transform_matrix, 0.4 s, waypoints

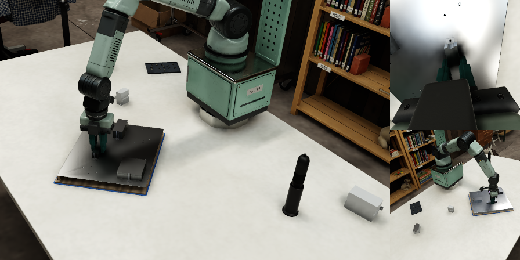R 518 -28 802, 0 0 -100, 71 -71 0, 20. Camera 1040 1033 1687, -54 -62 -57, -78 62 7
matrix: 0.708 0.706 -0.002 0.518 0.706 -0.708 0.001 -0.028 -0.001 -0.002 -1.000 0.802; gripper: 0.020

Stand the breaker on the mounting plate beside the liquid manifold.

matrix: 0.709 0.706 -0.004 0.517 0.706 -0.709 0.002 -0.027 -0.001 -0.005 -1.000 0.801; gripper: 0.035
